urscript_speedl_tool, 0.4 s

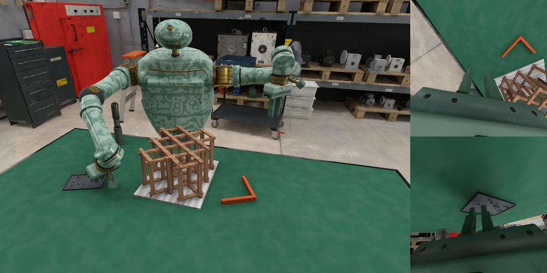R -412 591 753, -48 79 38, -63 0 -78, 13. L 282 354 883, 0 100 0, -82 0 -57, 26. Base. Camera 628, 1 47 88, 100 -2 0

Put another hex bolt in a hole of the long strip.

speedl(in_tool([-0.005, -0.003, 0.005, 0.00, 0.00, 0.00]), a=5) # right
rq_move(225) # right
speedl(in_tool([0.000, 0.000, 0.000, 0.00, 0.00, 0.00]), a=5) # left
rq_move(194) # left
set_base([0.000, 0.000, 0.000])
